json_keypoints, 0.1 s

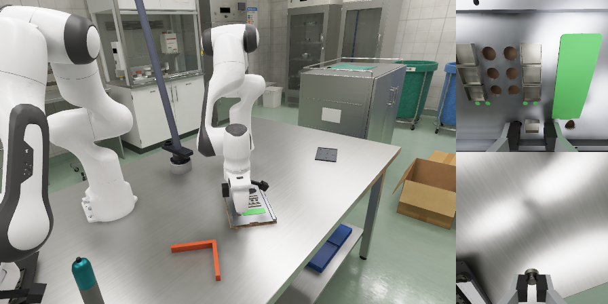R 395 -727 80, 1 14 -99, 85 -52 -7, 9. L 418 -72 26, -2 -2 -100, 77 -63 0, 25. Camera 964 -655 585, -64 65 -41, 73 69 -5
{"right": {"points": [394.1, -743.7, 198.8, 382.7, -719.6, 80.9, 407.4, -734.6, 79.0]}, "left": {"points": [420.7, -70.4, 146.0, 435.9, -86.9, 26.0, 400.8, -58.1, 26.1]}}

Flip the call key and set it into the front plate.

{"right": {"points": [399.4, -705.4, 203.9, 392.7, -668.5, 89.4, 406.9, -682.1, 86.0]}, "left": {"points": [420.8, -71.6, 154.0, 436.2, -88.2, 34.0, 401.1, -59.4, 34.1]}}
